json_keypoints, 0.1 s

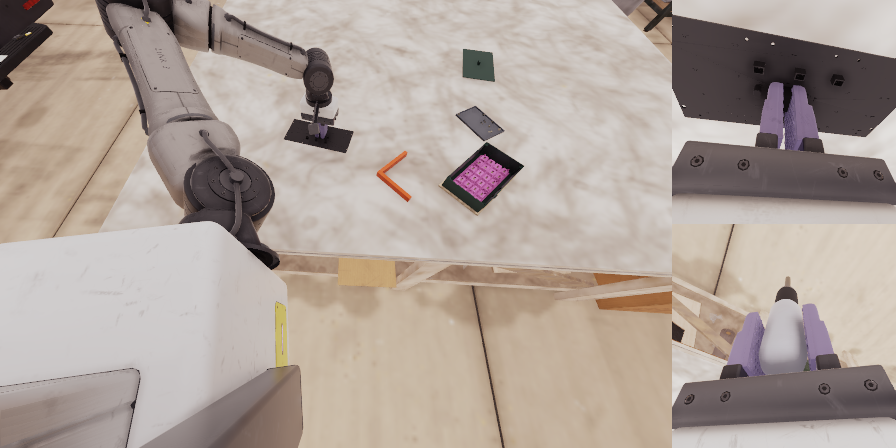R 502 -302 1104, 10 -19 -98, -88 -47 1, 34. L 189 613 842, -1 -1 -100, -92 40 0, 7. Base. Camera 167 60 1345, 5 42 -91, 99 -12 0
{"right": {"points": [489.9, -278.7, 1221.3, 525.6, -289.3, 1104.0, 477.6, -314.9, 1104.3]}, "left": {"points": [190.0, 613.8, 962.1, 177.1, 618.3, 842.2, 201.6, 607.6, 842.1]}, "base": [0.0, 0.0, 0.000]}

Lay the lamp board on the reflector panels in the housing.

{"right": {"points": [490.7, -279.0, 1222.7, 517.2, -294.5, 1105.5, 487.7, -310.3, 1105.7]}, "left": {"points": [227.8, 595.4, 974.4, 215.6, 598.6, 854.4, 238.9, 590.5, 854.4]}, "base": [0.0, 0.1, 0.000]}
